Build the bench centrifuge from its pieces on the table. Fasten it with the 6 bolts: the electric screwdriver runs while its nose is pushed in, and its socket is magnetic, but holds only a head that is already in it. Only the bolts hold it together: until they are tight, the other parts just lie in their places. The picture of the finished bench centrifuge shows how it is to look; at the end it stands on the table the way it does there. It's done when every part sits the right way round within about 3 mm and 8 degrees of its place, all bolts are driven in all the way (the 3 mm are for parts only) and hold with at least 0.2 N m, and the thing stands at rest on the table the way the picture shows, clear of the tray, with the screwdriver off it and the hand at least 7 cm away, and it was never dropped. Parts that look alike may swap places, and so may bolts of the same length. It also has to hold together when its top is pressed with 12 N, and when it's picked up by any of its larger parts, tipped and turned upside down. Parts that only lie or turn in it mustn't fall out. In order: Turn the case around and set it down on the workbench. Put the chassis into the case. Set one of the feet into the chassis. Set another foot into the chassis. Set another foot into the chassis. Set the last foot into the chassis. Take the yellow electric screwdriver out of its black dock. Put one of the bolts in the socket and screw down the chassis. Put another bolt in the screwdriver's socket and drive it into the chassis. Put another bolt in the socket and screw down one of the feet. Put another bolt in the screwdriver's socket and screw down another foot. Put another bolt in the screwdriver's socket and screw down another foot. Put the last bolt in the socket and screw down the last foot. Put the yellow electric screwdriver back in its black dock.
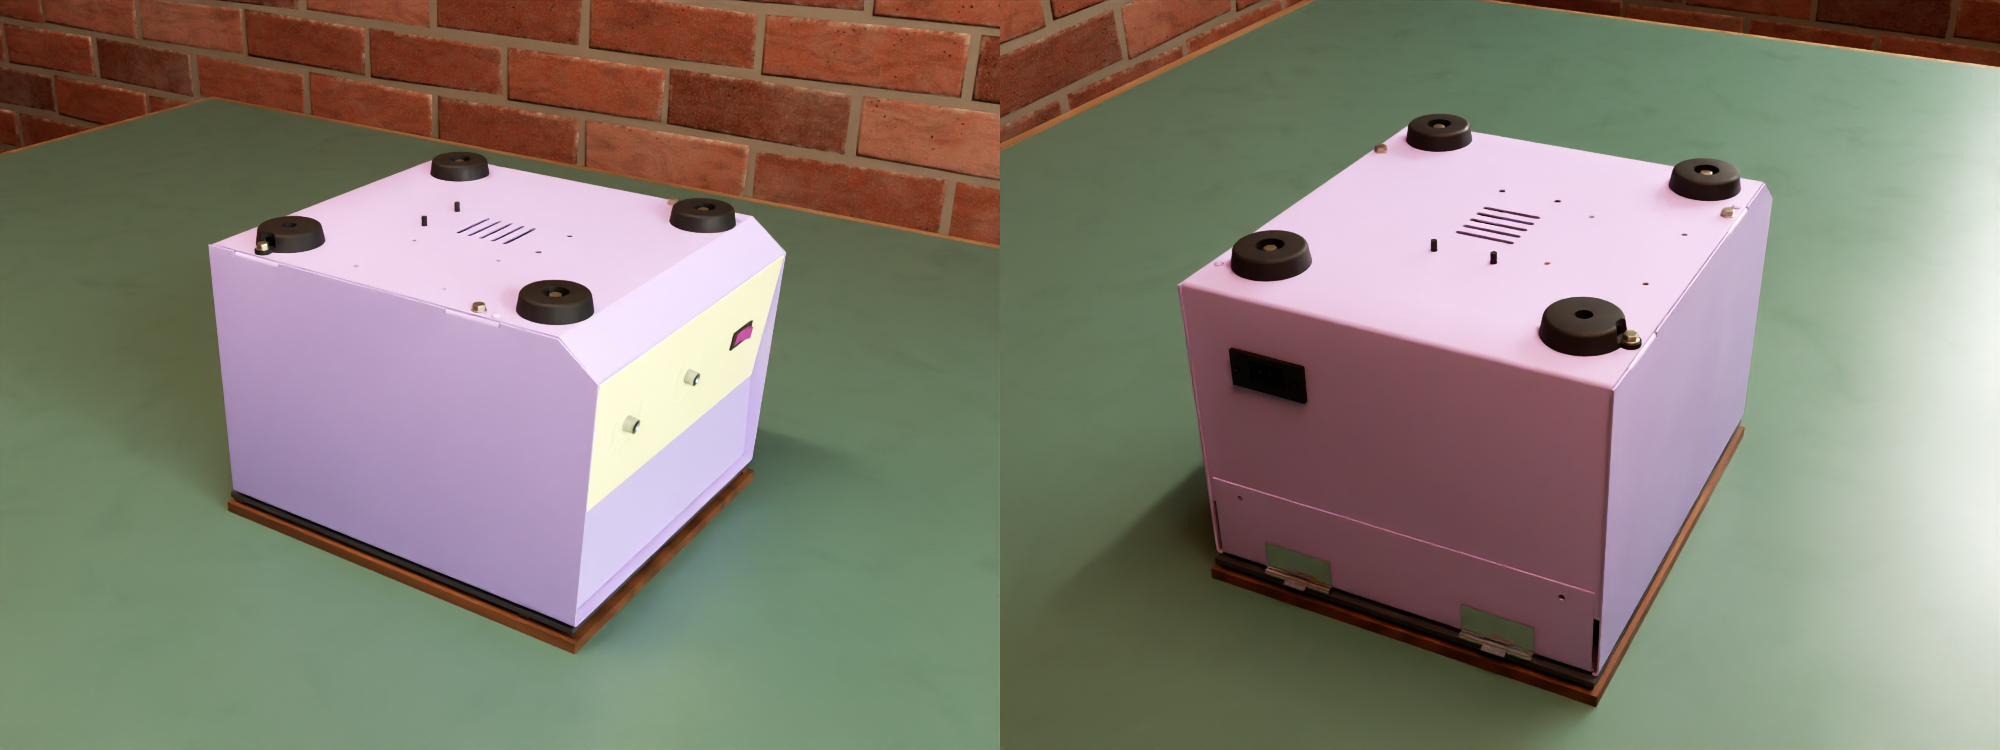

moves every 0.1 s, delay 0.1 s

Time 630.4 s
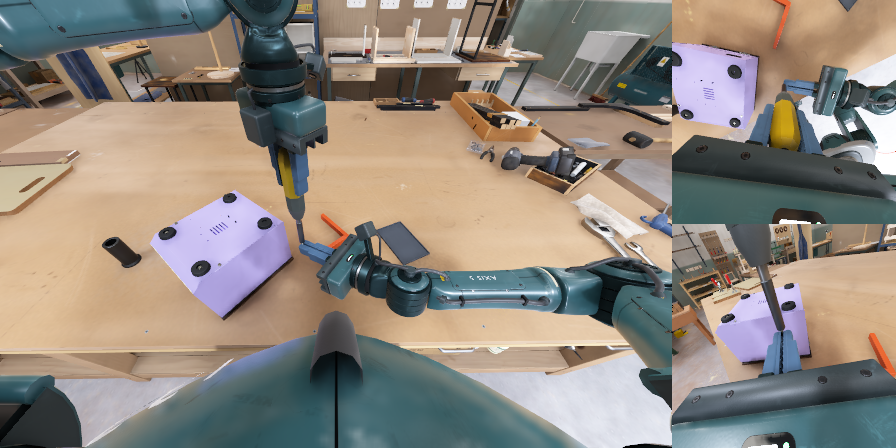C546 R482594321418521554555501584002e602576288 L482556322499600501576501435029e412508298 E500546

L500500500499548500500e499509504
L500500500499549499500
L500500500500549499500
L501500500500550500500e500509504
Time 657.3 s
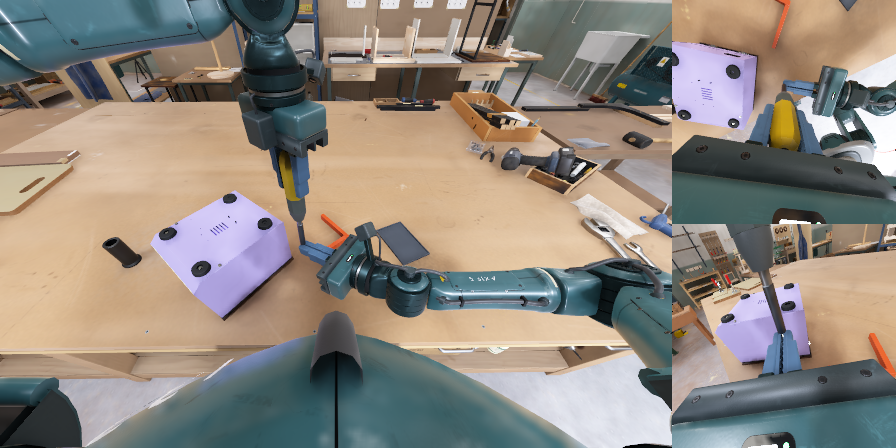C546 R482595321418521554555501584002e602576288 L482557322499600500578500437029e412510299 E500546

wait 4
L500500499
L501501498
L501501499
L502500501
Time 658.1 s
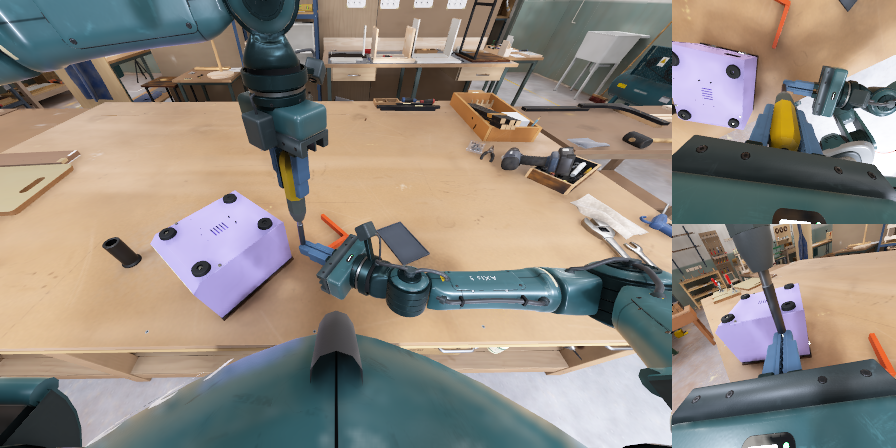C546 R482595321418521553555501584002e602576288 L482557322499600501578501437029e412510299 E500546

L500500502
L498500501
L497500499
L498501498
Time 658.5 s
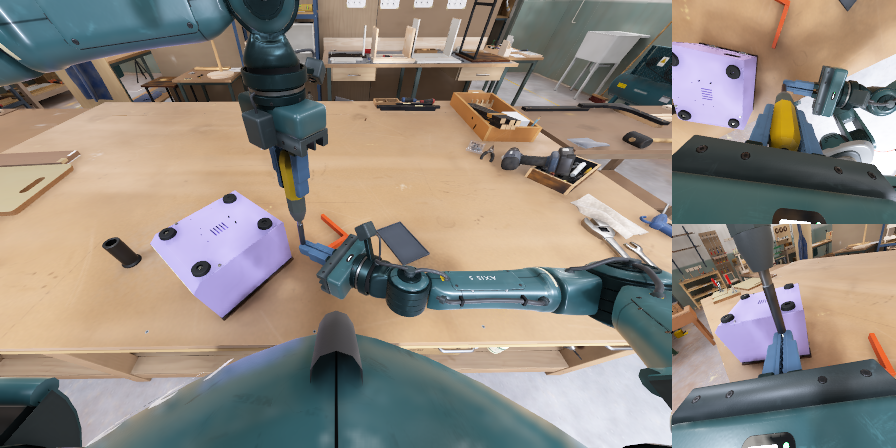C546 R482595322418521554555501584002e602576288 L482557322500600500578500437029e412510299 E500546

L501501497
L503501498
L503501500
L503501502
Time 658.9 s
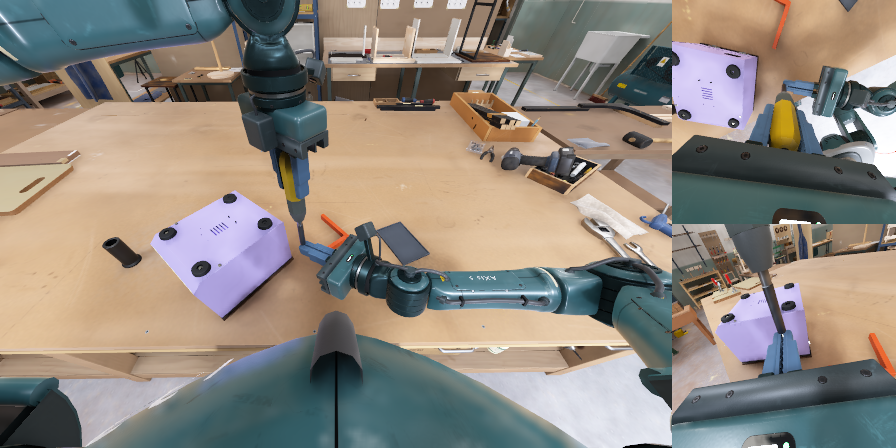C546 R482595321418521553555500584002e602576288 L482557322499600501578501437029e411510299 E500546

L500501504
L497500503
L497501501
L500501498
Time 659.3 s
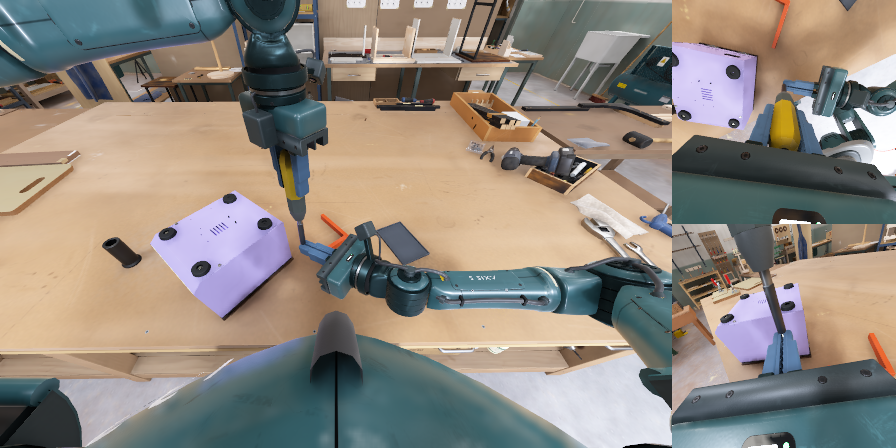C546 R482595322418521554555501584002e602576288 L481557323500600499578500437029e411511299 E500546

L501501498
hold
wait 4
L500500499
L500500499500509500500
